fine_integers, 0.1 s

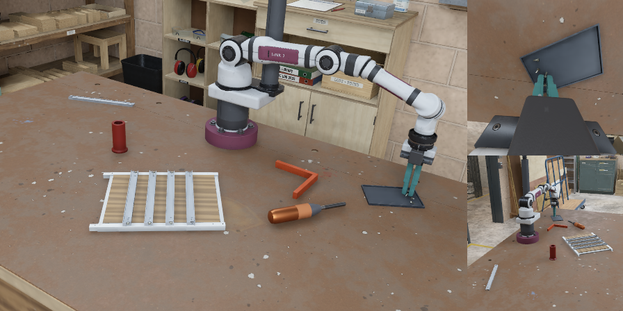R 9 573 18, 0 0 -100, 6 -100 0, 6. Camera 1260 739 690, -77 -44 -46, -52 85 6
930,57273,1799,31371,891,-25,601

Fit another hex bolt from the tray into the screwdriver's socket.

972,57054,2399,31369,892,-24,0
